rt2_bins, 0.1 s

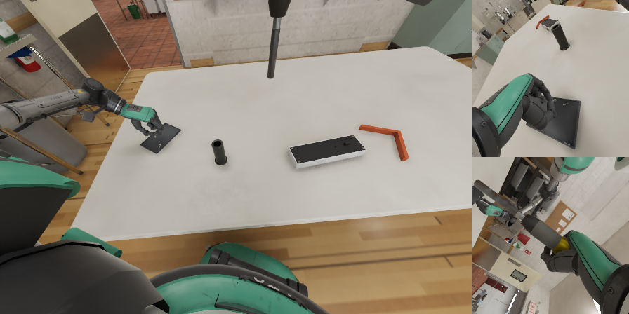R 449 121 512, 57 82 -8, -82 56 -8, 0, tips 35 61 104, 20 35 71, 5 35 71, -9 30 66, -21 29 64. L 431 490 47, -4 -12 -99, -44 89 -9, 0, tips 18 -39 106, 19 -52 108, 7 -43 70, -10 -40 63, -21 -39 57. Base. Head 20 46. Camera 145 28 488, 52 24 -82, 34 -94 -6

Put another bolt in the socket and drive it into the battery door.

0 128 128 128 128 128 128 255 128 128 128 128 128 128 128 128 128 128 128 128 128 128 128 134 117 134 118 136 133 255 128 128 128 128 128 128 128 128 128 128 128 128 128 128 128 128 128 128 128 128
